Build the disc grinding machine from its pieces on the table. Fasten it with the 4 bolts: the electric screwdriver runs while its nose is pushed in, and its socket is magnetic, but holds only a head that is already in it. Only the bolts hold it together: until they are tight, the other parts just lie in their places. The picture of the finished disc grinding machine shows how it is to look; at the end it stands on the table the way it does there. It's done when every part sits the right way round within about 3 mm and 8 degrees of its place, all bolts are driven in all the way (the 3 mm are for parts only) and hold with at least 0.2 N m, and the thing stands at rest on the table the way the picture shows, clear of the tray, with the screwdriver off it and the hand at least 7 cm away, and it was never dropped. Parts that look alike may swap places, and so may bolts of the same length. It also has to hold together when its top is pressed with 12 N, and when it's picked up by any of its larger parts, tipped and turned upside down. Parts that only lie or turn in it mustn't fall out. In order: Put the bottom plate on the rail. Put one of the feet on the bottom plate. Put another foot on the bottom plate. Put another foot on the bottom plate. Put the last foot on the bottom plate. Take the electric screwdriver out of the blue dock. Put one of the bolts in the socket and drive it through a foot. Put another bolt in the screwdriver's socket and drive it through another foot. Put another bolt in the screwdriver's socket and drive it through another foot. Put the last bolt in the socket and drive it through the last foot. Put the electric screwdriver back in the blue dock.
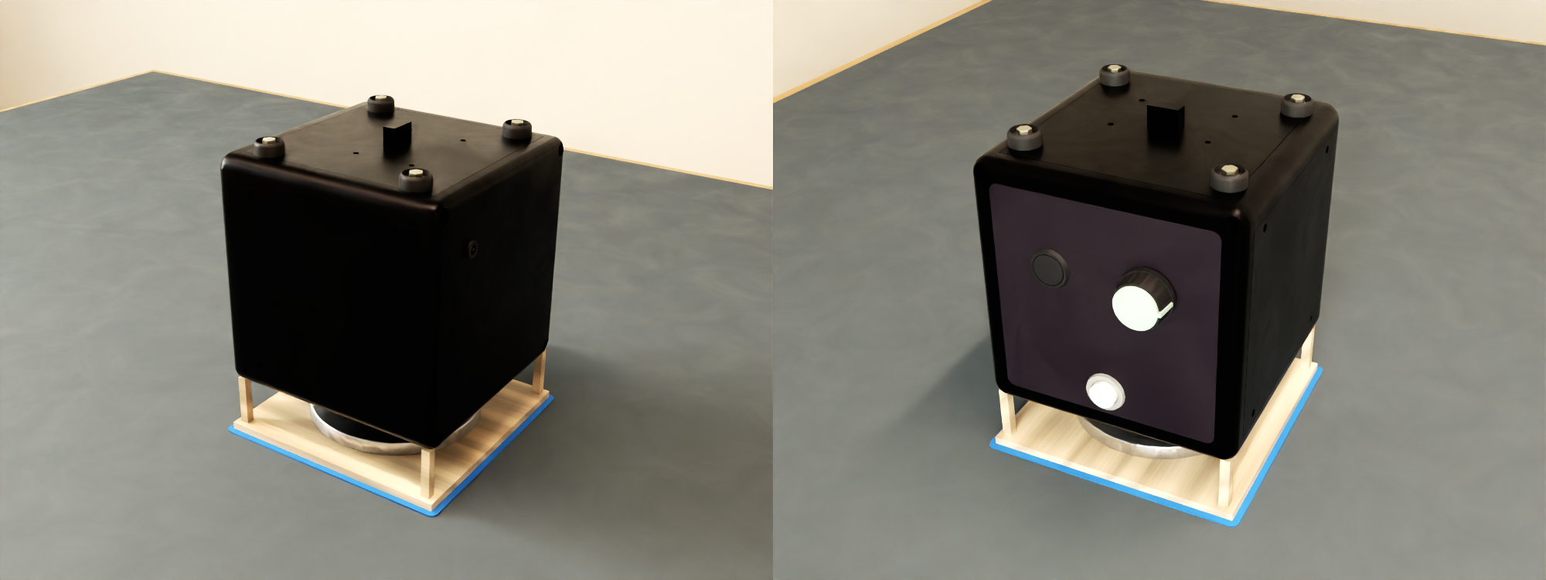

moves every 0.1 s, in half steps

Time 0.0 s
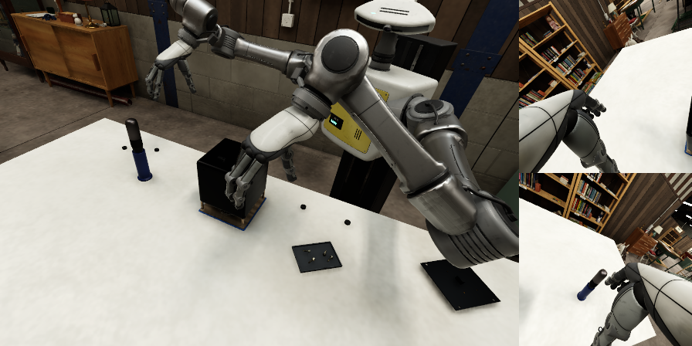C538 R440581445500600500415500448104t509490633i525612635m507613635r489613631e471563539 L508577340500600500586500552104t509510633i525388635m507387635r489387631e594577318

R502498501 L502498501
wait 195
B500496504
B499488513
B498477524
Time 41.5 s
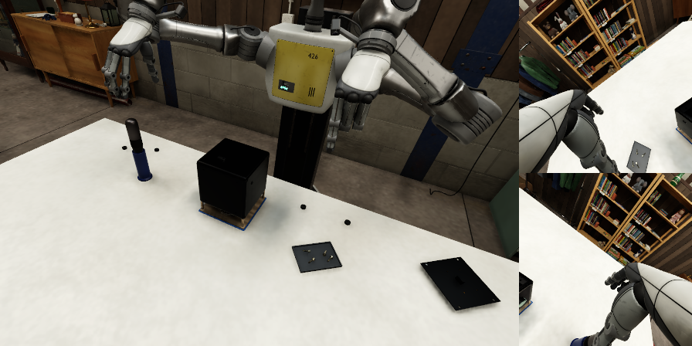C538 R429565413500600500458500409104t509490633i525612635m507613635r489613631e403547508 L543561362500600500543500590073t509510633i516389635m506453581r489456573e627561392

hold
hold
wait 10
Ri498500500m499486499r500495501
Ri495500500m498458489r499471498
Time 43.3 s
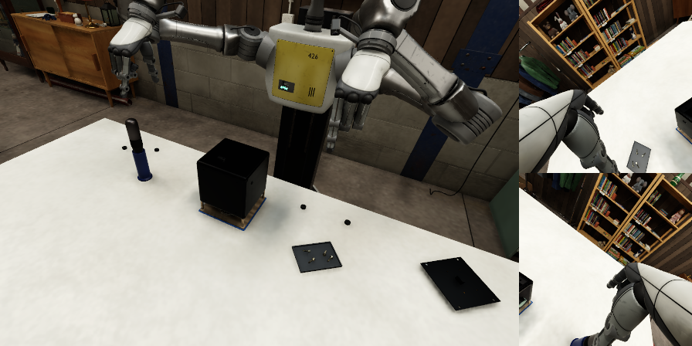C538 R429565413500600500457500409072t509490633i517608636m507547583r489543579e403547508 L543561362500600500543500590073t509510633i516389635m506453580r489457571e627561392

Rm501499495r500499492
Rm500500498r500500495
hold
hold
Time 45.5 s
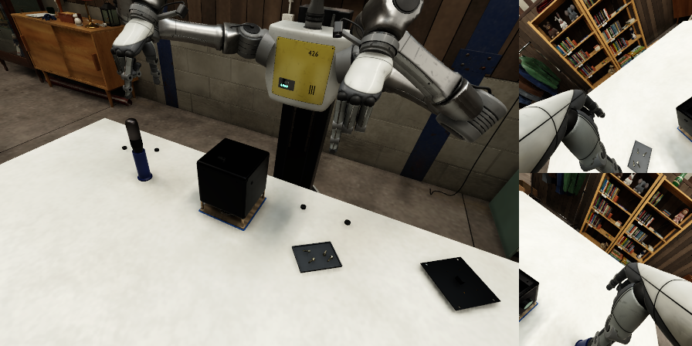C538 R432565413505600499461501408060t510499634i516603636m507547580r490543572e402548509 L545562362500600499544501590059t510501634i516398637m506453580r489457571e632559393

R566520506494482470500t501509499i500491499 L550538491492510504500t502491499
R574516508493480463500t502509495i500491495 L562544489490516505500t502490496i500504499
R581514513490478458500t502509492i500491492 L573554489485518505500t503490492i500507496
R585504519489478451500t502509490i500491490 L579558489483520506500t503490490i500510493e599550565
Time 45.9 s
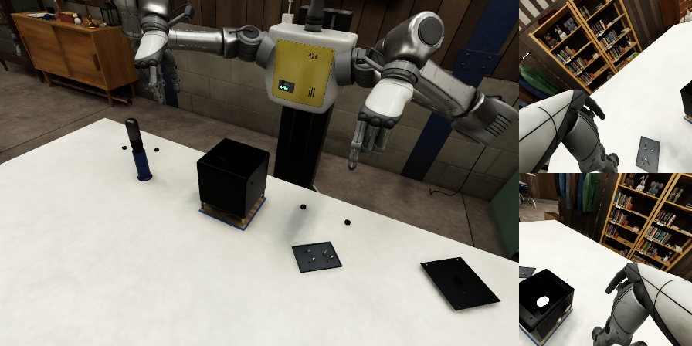C538 R449569415530595495475503403040t513512630i516589631m507547580r490543572e401558510 L558572358497600491553509585042t513487630i517406635m506453580r489457571e650567402

R583492523489482445500t502510492i500491492 L581562490483522504500t502491492i500510490
R580484526490484441500t502510496i501491496 L577562488484524503500t502490496i500509492
R568474530491488439500t501508499i501491499 L575560488487524501500i500509495
R556466532492492435500t501505500i501495500 L578560485489522500500i501510499
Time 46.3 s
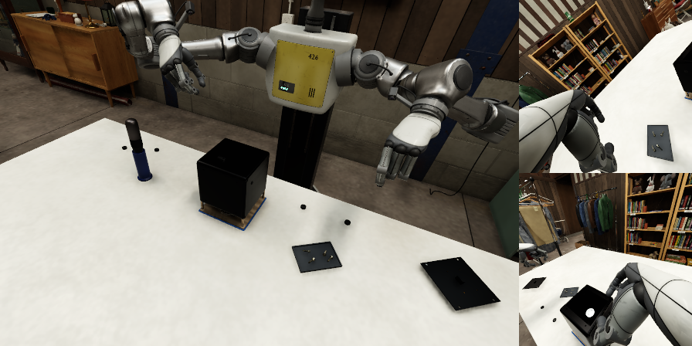C538 R467565420567574494488502401022t515523622i517577624m507547580r490543572e401573513 L575586355491598480566520572023t515476622i517419624m506453580r489457571e671574419

R544458531494496436500i501495500 L578558485490520498500i501510500
R528454528497500435500t500503500 L578558486493520497500t501498500i501505500e545508562
R514450525499502434500t499495500i500498499 L576558486495520496500t501496500i501504500
R500450523501504434500t500503499i501493498m500500498r500501498 L576560486498522495500
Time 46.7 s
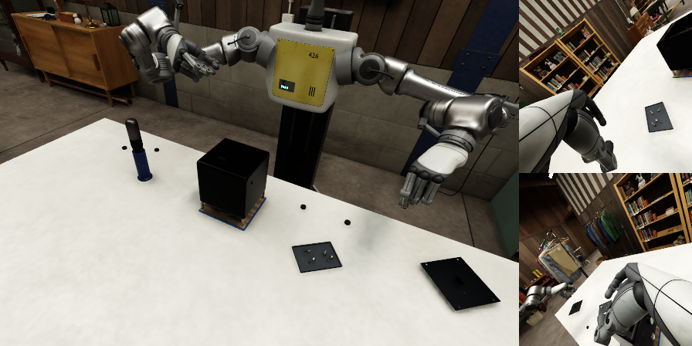C538 R475554425593535492490504401018t516526623i518573623m507547580r490543572e404589518 L592599351489596476577524559016t516473622i518428624m506453580r489457571e682574433

R487454523505508436500t500508497i501489496m500500496r500500497 L576560486502522494500t501496500i500502500
R475454521507510434500t500510497r500500497 L576558486505522491500t500498500i500503499
R465456519509510435500t500501501i499506502m500500502r500500502 L576556486506522489500t500495499i500506498m500500497r500500498e501510503
R456460515513510437500m500500502 L577556482508522490500t500499500i499500500m500499500r501500500
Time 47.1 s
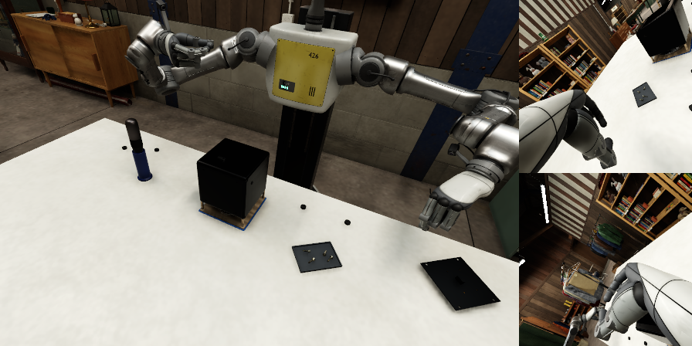C538 R471542429598490485486514402008t517532620i519565621m507547577r490543569e407602524 L608612347490597480587518545010t516469622i518432623m506453579r489457571e685574438

R448464513516510435500m500500502 L576560479512522490500i500498500m500500501r500500501
R440468512516512435500m500500502 L574560479515524489500
R434474510518512436500 L570560479515524489500m500500501
R430480510519510437500 L567558480515522489500
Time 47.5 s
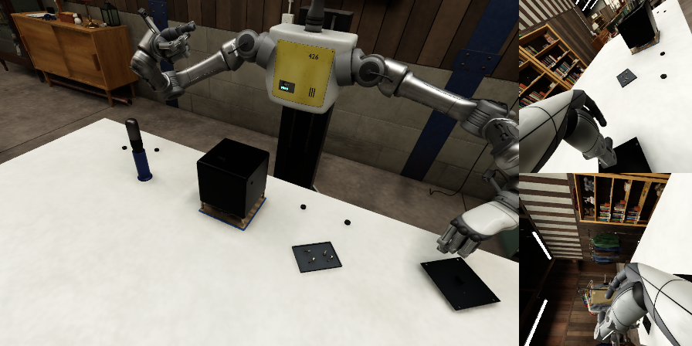C538 R458533431582449473489532406014t516529622i518573624m507547580r489544572e410609533 L625626342494599491595509530011t517469622i518430623m506453580r489457572e681581433

R426488511521510439500 L563554481514518490500
R425492512521510439500 L556546481512514492500
R425500512521508437500 L542532484507508492500
R424508510521508437500 L522516487
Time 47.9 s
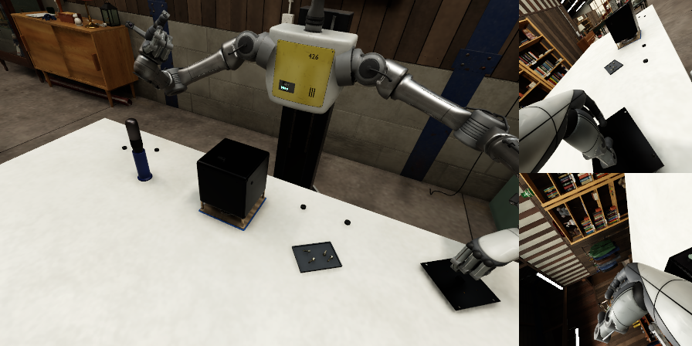C538 R440531432549424458502549413014t516529622i518573624m507547580r489544572e410609545 L637637338498600500598502520011t517469622i518430623m506453580r489457572e674585425

R423516512521508437500 L507504492
R423524512519508437500 L498496499
R423530512518506436500 L497494501
R424534510516506435500
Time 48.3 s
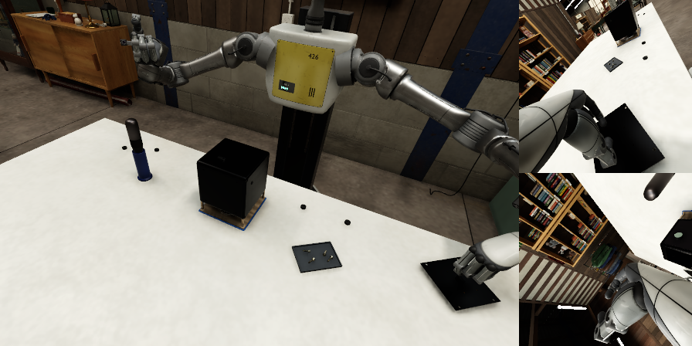C538 R421536434507417444523556420014t516529622i518573624m507547580r489544572e410605557 L638637337499600500598501520011t517469622i518430623m506453580r489457572e672586424

R424540510514508435500
R426544509511508436500
R430548510509508435500
R430554515509508435500
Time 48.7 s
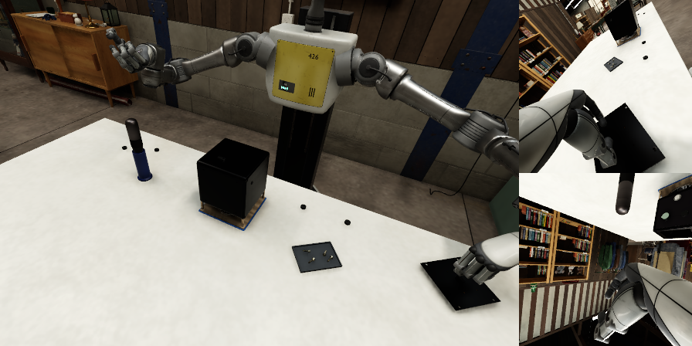C538 R403546435466429438545546423014t516529622i518573624m507547580r489544572e411604564 L638637336499600500598501520011t517469622i518430623m506453580r489457572e672586424

R437560515511508436500
R442562512511510436500e505492521
R446566512511510438500
R452572514512510438500
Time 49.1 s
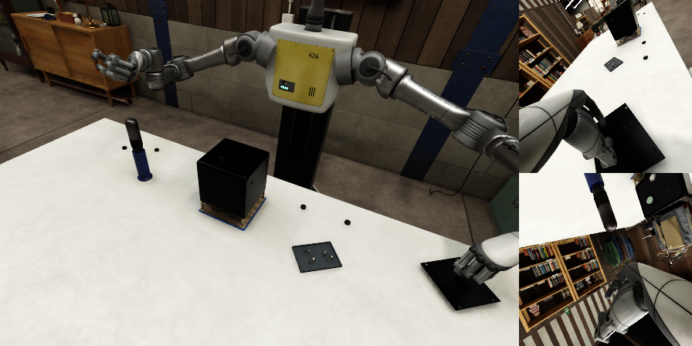C538 R389562438434459437558526423014t516529622i518573624m507547580r489544572e413602570 L638637336499600500598501520011t517469622i518430623m506453580r489457572e672585424

R456576515513512437500
R465578515513512437500
R471582515514512439500
R475582514516512440500
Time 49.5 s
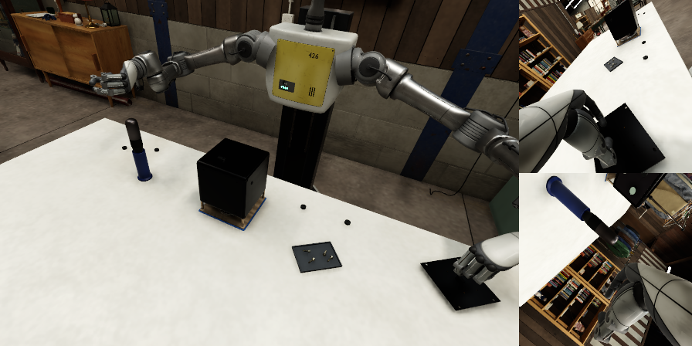C538 R380581441419500441559506419014t516529622i518573624m507547580r489544572e413598574 L638637337499600500598501520011t517469622i518430623m506453580r489457572e672585424

R483582517516512440500
R490582520517512444500
R499582521518512445500
R507580520520512446500
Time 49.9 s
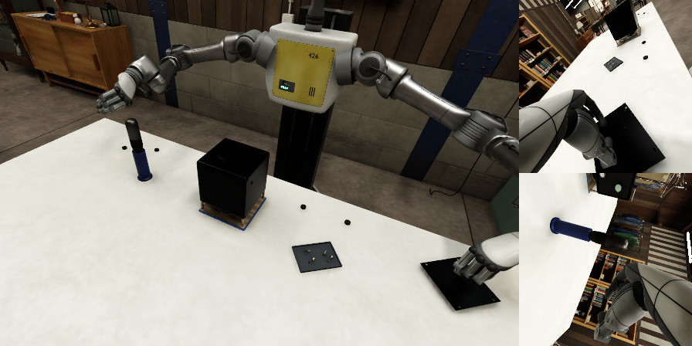C538 R378602445424542451550491414014t516529622i518573624m507547580r489544572e411590577 L638637337499600500598501520011t517469622i518430623m506453580r489457572e672585424

R516576521522510448500
R524576526523508449500
R534574530524506447500
R540570530526506448500
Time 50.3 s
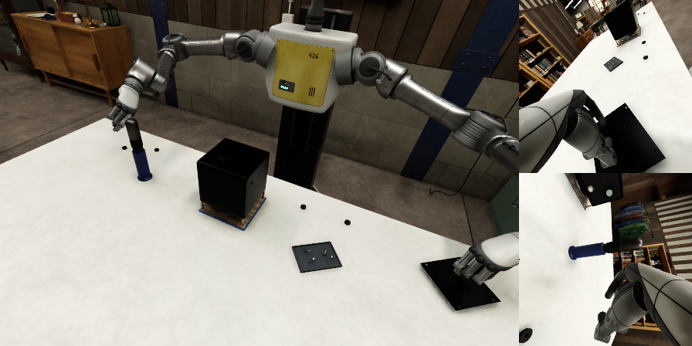C538 R384621451444575465540488409014t516529622i518573624m507547580r489544572e408579577 L638637336499600500598501520011t517469622i518430623m506453580r489457572e672585424

R546562530527506450500
R552558532528504453500
R553550535528500455500
R552542537524500458500
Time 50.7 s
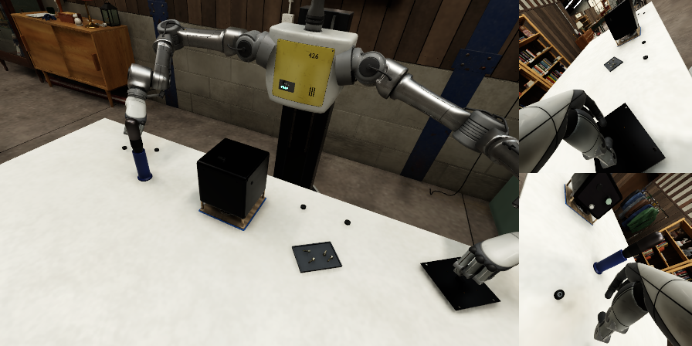C538 R396635458474595484534494406015t516529622i518573624m507547580r489544572e406566573 L638637336499600500598500520011t517469622i518430623m506453580r489457572e672585424

R549534533522500463500
R543524529519498471500
R533514521515498478500
R520508514509498486500
